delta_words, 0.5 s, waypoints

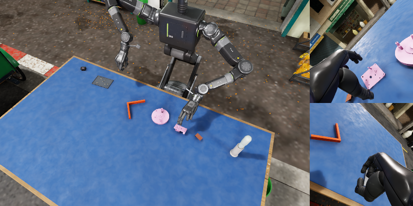R -233 921 984, 0 100 0, -48 0 -88, 5, tips 18 32 106, 18 62 108, 6 43 74, -10 40 66, -21 39 59. L 174 990 585, -18 90 -40, 58 42 69, 90, tips 15 6 124, 24 -100 125, 6 -99 125, -10 -41 66, -21 -39 59. Base. Camera 1065, -1 81 59, 100 1 0

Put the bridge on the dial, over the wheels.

R right 0 tipaway 0 open 1t500500500i500500500m500500499r500500500l500500500 L left 1 down 2 away 1 tipnear 6 cw 30 tipright 13 open 1t500500500i500500500m500500500r500500500l500500500 B500500500
